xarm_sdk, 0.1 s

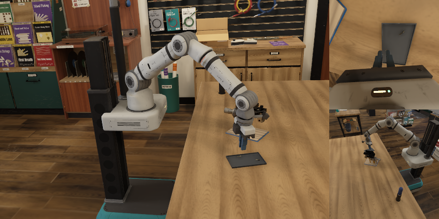R 591 -332 55, -5 13 -99, 36 -92 -14, 11. Base. Camera 529 -1617 758, -19 91 -38, 98 18 -7
arm.set_servo_cartesian([590.7, -332.3, 55.3, -172.0, -0.1, 21.6])
arm.set_gripper_position(85)
base.move(0.0, 0.0, 0.0)

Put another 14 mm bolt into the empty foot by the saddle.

arm.set_servo_cartesian([590.1, -337.4, 39.0, -172.0, -0.1, 16.1])
